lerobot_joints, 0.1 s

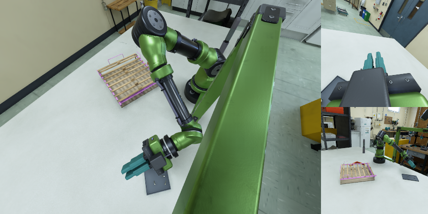R joints -39 57 68 127 66 -110 -53, 86 503 163, 54 82 -18, 75 -37 54, 11. Camera 12 444 528, 23 -41 -88, -87 -49 0
{"j1.pos": -39.2, "j2.pos": 57.1, "j3.pos": 68.0, "j4.pos": 127.3, "j5.pos": 65.8, "j6.pos": -109.7, "j7.pos": -52.6, "grip.pos": 12}

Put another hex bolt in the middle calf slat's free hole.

{"j1.pos": -48.0, "j2.pos": 58.9, "j3.pos": 69.1, "j4.pos": 120.5, "j5.pos": 87.3, "j6.pos": -117.2, "j7.pos": -41.7, "grip.pos": 12}
